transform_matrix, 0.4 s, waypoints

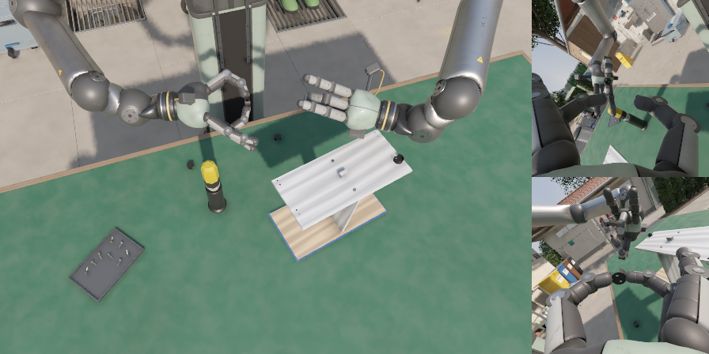R 377 -86 1040, 26 97 0, 85 -23 -47, 15, tips 0 -19 128, 23 82 143, 0 14 130, -23 91 139. L 409 25 1043, -60 -79 -9, -39 39 -83, 35, tips 0 27 128, 23 -103 129, 0 -26 130, -23 -102 129. Base. Camera 863 -233 1634, -46 18 -87, 33 94 2
right matrix: 0.452 0.854 0.256 0.377 -0.117 -0.228 0.967 -0.086 0.884 -0.467 -0.004 1.040; gripper: 0.015; thumb: 0.000 -0.019 0.128; index: 0.023 0.082 0.143; middle: 0.000 0.014 0.130; ring: -0.023 0.091 0.139
left matrix: -0.692 -0.393 -0.605 0.409 0.468 0.393 -0.791 0.025 0.549 -0.831 -0.088 1.043; gripper: 0.035; thumb: 0.000 0.027 0.128; index: 0.023 -0.103 0.129; middle: 0.000 -0.026 0.130; ring: -0.023 -0.102 0.129
base: 0.000 0.000 0.000

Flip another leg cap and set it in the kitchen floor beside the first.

right matrix: 0.455 0.853 0.258 0.382 -0.119 -0.229 0.966 -0.064 0.883 -0.470 -0.003 1.040; gripper: 0.001; thumb: 0.000 -0.016 0.127; middle: 0.000 0.009 0.128; ring: -0.023 0.092 0.138
left matrix: -0.516 -0.780 -0.354 0.399 0.178 0.307 -0.935 0.004 0.838 -0.545 -0.020 1.042; thumb: 0.000 0.027 0.129; middle: 0.000 -0.025 0.130
